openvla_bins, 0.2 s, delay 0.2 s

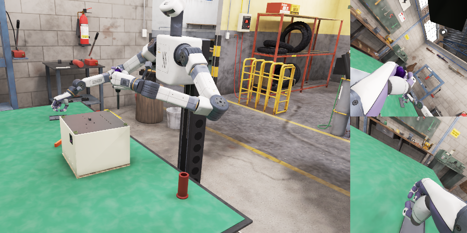R -746 -27 1794, -16 99 4, -83 -11 -55, 1, tips 18 35 107, 18 59 108, 6 43 74, -10 40 66, -22 39 60. L -281 -208 1304, -45 -39 80, 87 3 50, 0, tips 35 -64 102, 20 -38 67, 5 -37 67, -9 -33 63, -22 -31 60. Base. Camera 655, 5 -94 -32

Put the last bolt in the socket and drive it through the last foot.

118 133 138 149 139 132 5 128 128 128 128 129 128 128 128 128 128 128 128 128 128 128 128 128 128 128 128 128 0 128 128 128 128 128 128 128 128 128 128 128 128 128 128 128 128 128 128
